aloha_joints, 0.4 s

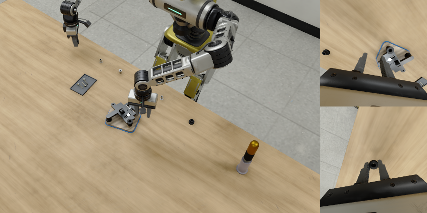R joints 67 92 -82 109 -94 75 -112, 331 -456 52, 0 -1 -100, 77 64 0, 25. L joints 111 24 -126 85 -66 66 -104, 503 133 111, 1 0 -100, 44 -90 1, 37. Torso joints 343. Base. Camera 1108 647 1228, -49 -34 -80, -60 80 2
[1.941, 0.412, -2.200, 1.477, -1.159, 1.156, -1.816, 0.34, 1.170, 1.608, -1.438, 1.908, -1.647, 1.311, -1.960, 0.23, 0.343, 0.000, 0.000, 0.000]

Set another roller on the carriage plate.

[1.990, 0.749, -2.198, 1.854, -1.354, 1.178, -1.524, 0.31, 1.228, 1.454, -1.381, 2.017, -1.671, 1.453, -1.707, 0.16, 0.341, 0.000, 0.000, 0.000]
